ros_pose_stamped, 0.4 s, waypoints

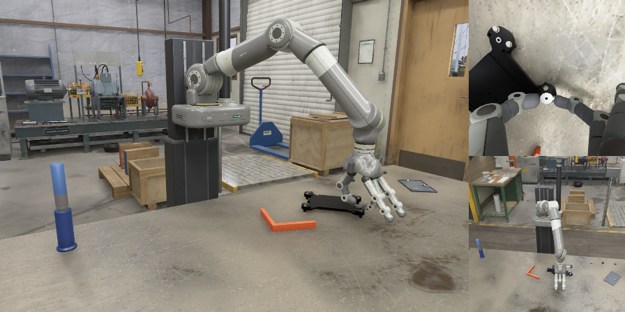R 668 250 32, -1 1 -100, 100 9 -1, 24, tips 0 -25 158, 30 124 157, 0 22 160, -30 124 157. Base. Camera 1361 -598 426, -85 48 -22, 49 87 0
pose: {position: {x: 0.6678, y: 0.2502, z: 0.0322}, orientation: {x: -0.676, y: -0.737, z: 0.001, w: 0.006}}
gripper: {position: 0.0237}
thumb: {thumb_x: 0.0000, thumb_y: -0.0246, thumb_z: 0.1579}
index: {index_x: 0.0303, index_y: 0.1242, index_z: 0.1573}
middle: {middle_x: 0.0000, middle_y: 0.0224, middle_z: 0.1602}
ring: {ring_x: -0.0303, ring_y: 0.1244, ring_z: 0.1573}
base: {forward: 0.0000, left: 0.0000, turn_left: 0.000}

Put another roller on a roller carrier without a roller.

pose: {position: {x: 0.6670, y: 0.2499, z: 0.0430}, orientation: {x: -0.676, y: -0.737, z: 0.001, w: 0.006}}
gripper: {position: 0.0238}
thumb: {thumb_x: 0.0000, thumb_y: -0.0250, thumb_z: 0.1581}
index: {index_x: 0.0303, index_y: 0.1244, index_z: 0.1574}
middle: {middle_x: 0.0000, middle_y: 0.0222, middle_z: 0.1603}
ring: {ring_x: -0.0303, ring_y: 0.1255, ring_z: 0.1568}
base: {forward: 0.0002, left: 0.0000, turn_left: 0.000}
